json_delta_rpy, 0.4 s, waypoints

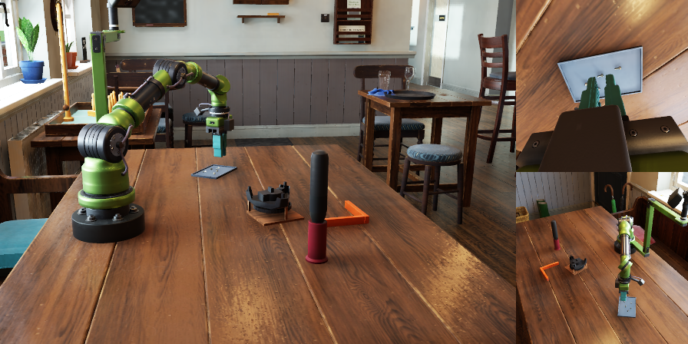R 298 500 71, 0 -1 -100, -53 -85 0, 13. Camera 201 -1313 489, 12 96 -26, 99 -12 0

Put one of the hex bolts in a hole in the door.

{"arm": {"position": {"x": -35.6, "y": 0.4, "z": -13.3}, "rotation": {"roll": 0.3, "pitch": -0.1, "yaw": 5.0}}}
